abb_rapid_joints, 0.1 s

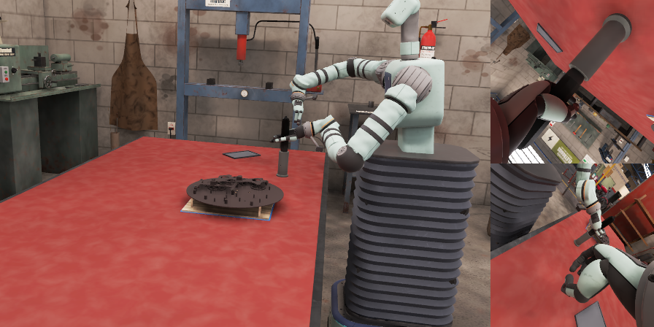R joints 66 84 -72 102 145 -66 -55, 439 -282 151, 0 0 -100, 0 100 0, 1, tips 15 29 90, 15 50 92, 6 37 62. L joints 38 21 -58 112 -4 -102 8, 502 70 149, 76 64 -13, -60 77 23, 0, tips 18 -47 99, 17 -68 105, 4 -38 101. Torso joints 240. Base. Camera 338 1831 501, 15 -96 -25, -98 -17 5
T_ROB_R: MoveAbsJ [65.9,83.7,-71.7,102.4,145.3,-65.6,-55.4], vmax, fine, tool0;
T_ROB_R: g_MoveTo 1.4;
T_ROB_R: Set_thumb [14.5,29.1,90.2];
T_ROB_R: Set_index [15.4,49.7,91.9];
T_ROB_R: Set_middle [5.6,36.6,62.0];
T_ROB_L: MoveAbsJ [38.4,21.1,-58.4,112.3,-3.5,-101.7,7.6], vmax, fine, tool0;
T_ROB_L: g_MoveTo 0.0;
T_ROB_L: Set_thumb [17.9,-47.4,98.5];
T_ROB_L: Set_index [17.0,-67.5,104.9];
T_ROB_L: Set_middle [4.1,-38.0,101.4];
Set_torso [240.3];
Set_base [0.0,0.0,0.0];

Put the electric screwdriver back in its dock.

T_ROB_R: g_MoveTo 1.3;
T_ROB_R: Set_thumb [14.6,29.5,91.0];
T_ROB_R: Set_index [15.2,48.8,91.1];
T_ROB_R: Set_middle [5.6,36.6,62.1];
T_ROB_L: MoveAbsJ [38.3,21.1,-58.3,112.3,-3.4,-101.6,7.6], vmax, fine, tool0;
T_ROB_L: g_MoveTo 45.5;
T_ROB_L: Set_thumb [13.3,-13.2,103.8];
T_ROB_L: Set_index [17.5,-84.4,105.4];
T_ROB_L: Set_middle [4.1,-66.3,104.6];
Set_base [-0.1,0.1,0.0];
